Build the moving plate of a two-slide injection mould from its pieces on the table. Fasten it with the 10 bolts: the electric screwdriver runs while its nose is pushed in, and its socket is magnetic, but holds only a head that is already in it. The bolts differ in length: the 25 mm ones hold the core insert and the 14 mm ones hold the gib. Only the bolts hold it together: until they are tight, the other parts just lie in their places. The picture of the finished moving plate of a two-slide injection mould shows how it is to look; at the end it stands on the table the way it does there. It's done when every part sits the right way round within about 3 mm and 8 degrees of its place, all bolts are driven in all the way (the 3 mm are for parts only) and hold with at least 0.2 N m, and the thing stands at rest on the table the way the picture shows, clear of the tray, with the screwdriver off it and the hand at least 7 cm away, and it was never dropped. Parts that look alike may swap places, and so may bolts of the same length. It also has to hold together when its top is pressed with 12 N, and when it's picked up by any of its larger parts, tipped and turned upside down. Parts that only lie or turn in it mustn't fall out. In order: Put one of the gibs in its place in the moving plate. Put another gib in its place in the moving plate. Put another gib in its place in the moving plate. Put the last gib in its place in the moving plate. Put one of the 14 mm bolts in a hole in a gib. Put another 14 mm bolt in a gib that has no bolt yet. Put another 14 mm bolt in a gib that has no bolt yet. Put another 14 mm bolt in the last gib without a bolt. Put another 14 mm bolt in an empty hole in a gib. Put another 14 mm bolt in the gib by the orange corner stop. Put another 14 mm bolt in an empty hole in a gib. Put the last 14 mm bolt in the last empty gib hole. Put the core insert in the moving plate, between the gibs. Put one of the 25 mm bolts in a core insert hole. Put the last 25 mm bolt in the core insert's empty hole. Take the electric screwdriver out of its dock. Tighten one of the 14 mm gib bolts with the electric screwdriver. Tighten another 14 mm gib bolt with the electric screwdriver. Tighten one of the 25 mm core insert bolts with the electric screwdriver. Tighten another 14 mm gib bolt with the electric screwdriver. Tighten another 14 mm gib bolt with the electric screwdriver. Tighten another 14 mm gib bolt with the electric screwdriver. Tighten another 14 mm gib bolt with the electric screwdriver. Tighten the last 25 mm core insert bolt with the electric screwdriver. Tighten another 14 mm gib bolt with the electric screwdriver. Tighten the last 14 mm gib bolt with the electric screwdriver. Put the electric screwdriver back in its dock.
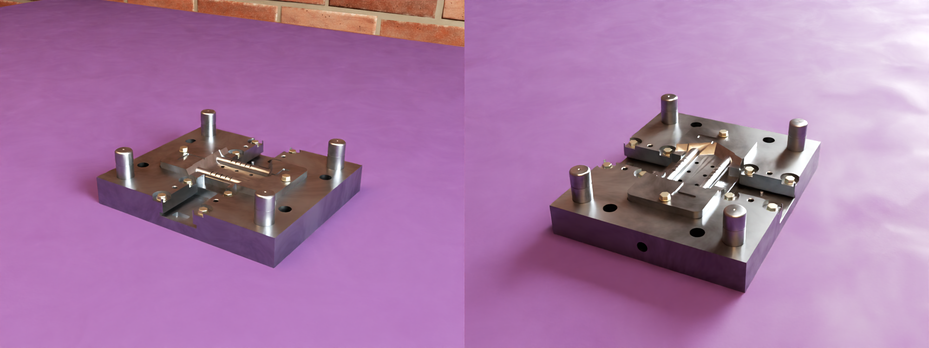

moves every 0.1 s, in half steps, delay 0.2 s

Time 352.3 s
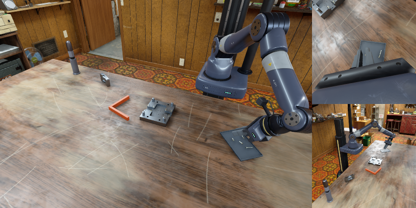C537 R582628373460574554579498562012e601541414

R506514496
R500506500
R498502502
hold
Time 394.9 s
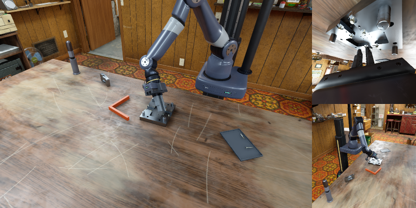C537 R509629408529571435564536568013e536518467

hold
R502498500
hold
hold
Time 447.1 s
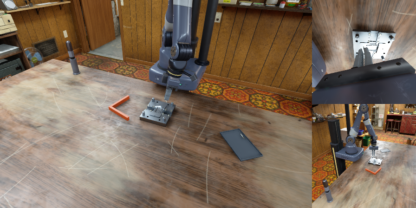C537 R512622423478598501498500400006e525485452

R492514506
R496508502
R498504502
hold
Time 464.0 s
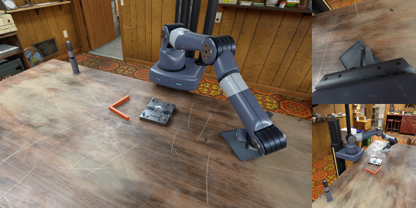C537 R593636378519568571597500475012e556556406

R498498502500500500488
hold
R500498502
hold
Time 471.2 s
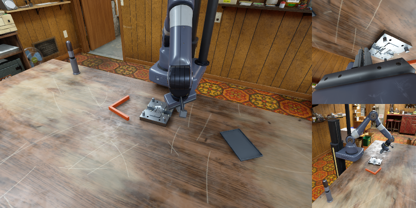C537 R526618398513589544406526477006e521502427

R464500512499534518500
R464502512499534518500
R464502512499532518500
R467502514499532516500
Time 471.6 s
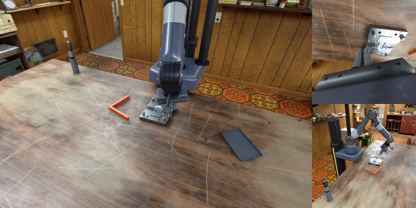C537 R519618400512591541401513502006e518500430

R467504514499534516500
R466506512499534516500
R466504512499534516500
R466506512499532516500
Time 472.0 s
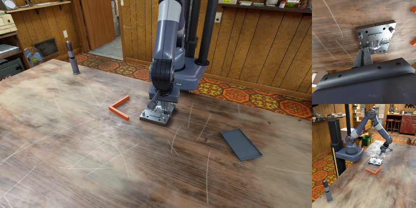C537 R511619402510592537404500527006e514499432

R466508512501532516500
R470512509501530514500
R472514509499528512500
R480516509498520508500
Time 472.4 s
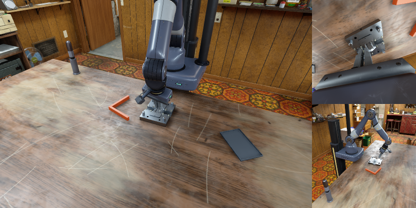C537 R504621404508594534414489550006e511498433

R486518507500512506500
R492516504
R498510502
hold
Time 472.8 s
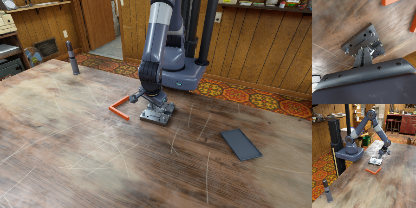C537 R500625405507594533422485561006e508499432

hold
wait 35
R500500500
R500504500498502500500
R500506500496502500500
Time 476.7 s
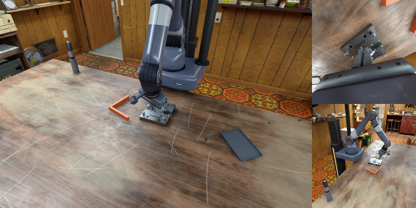C537 R500626405507594533422485561006e508500432

R498506500
R498506500
R500504502
R500502502
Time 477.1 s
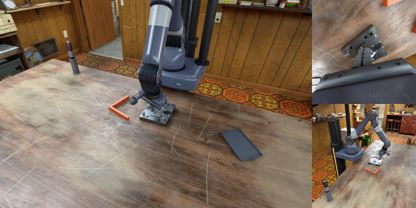C537 R500627405507595531423485562006e508501431

R500504504
R500504504502500500500
R500504504508500498500
R502504502514500495500
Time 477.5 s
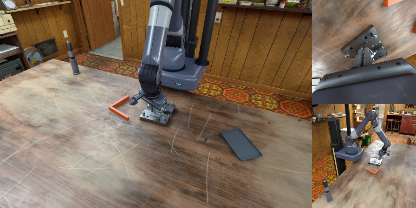C537 R500627405507595531423485562006e507501431

R500500500522500495500
R500502498528500493500
R500502498528500493500
R498502498528500493500
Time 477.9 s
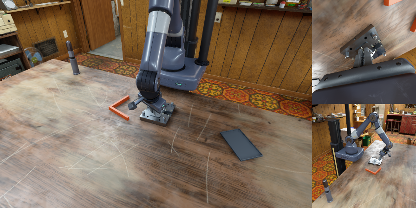C537 R500628405510590543422480559006e507505427

R498502498528500493500
R500502498524500493500
R500502500
R500500502
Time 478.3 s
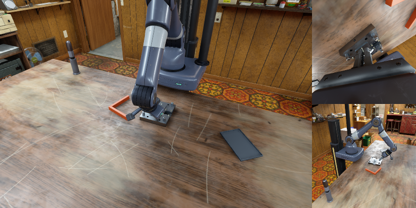C537 R500629404514578561421472554006e505515419

hold
R500498502500500500500
hold
hold
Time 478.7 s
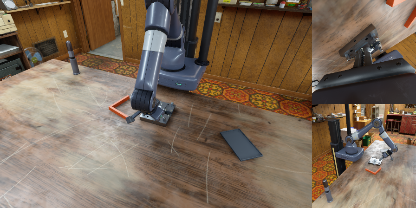C537 R500629404515576563421471553006e504518417

hold
hold
hold
hold
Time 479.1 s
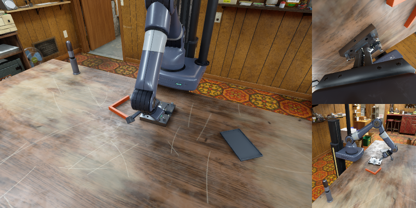C537 R500629404515576564421471553006e504518417

hold
hold
hold
hold
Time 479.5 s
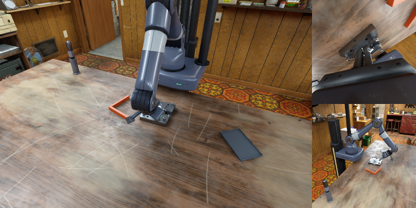C537 R500629404515576564421471553006e504518417

hold
hold
hold
hold
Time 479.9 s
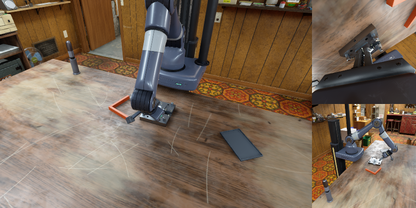C537 R500629404515576564421471553006e504518417

hold
hold
hold
hold
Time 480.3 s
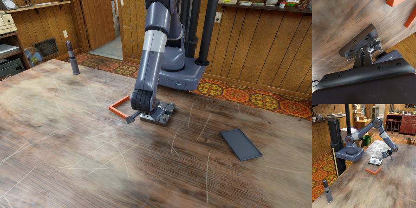C537 R500629404515576564421471553006e504518417

hold
hold
hold
hold
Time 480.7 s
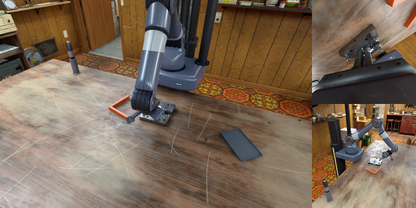C537 R500629404515576564421471553006e504518417

hold
hold
hold
hold
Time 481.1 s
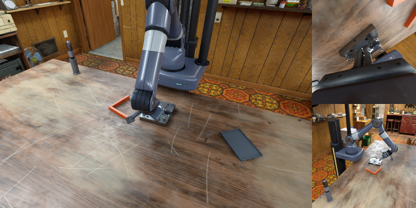C537 R500629404515576564421471553006e504518417

hold
hold
hold
hold
